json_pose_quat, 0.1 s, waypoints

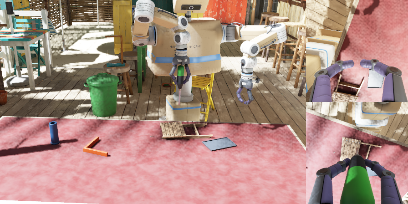R 259 -104 273, 0 -1 -100, 1 100 -1, 28, tips 0 -22 145, 0 22 146. L 343 239 151, 0 0 -100, 98 20 0, 12, tips 0 15 130, 0 -14 130. Base. Camera 1856 -623 828, -90 21 -37, 22 97 0
{"right": {"position": [0.259, -0.104, 0.273], "rotation": [0.001, 0.004, 1.000, -0.005], "gripper": 0.028, "thumb": [0.000, -0.022, 0.145], "index": [0.000, 0.022, 0.146]}, "left": {"position": [0.343, 0.239, 0.151], "rotation": [0.000, 0.633, 0.774, -0.001], "gripper": 0.012, "thumb": [0.000, 0.015, 0.130], "index": [0.000, -0.014, 0.130]}, "base": [0.000, 0.000, 0.000]}

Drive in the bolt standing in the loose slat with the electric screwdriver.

{"right": {"position": [0.259, -0.106, 0.275], "rotation": [0.001, 0.004, 1.000, -0.004], "gripper": 0.013, "thumb": [0.000, 0.005, 0.133], "index": [0.000, -0.017, 0.125]}, "left": {"position": [0.343, 0.237, 0.152], "rotation": [0.001, 0.633, 0.774, 0.002], "index": [0.000, -0.014, 0.131]}, "base": [0.001, 0.013, 0.011]}
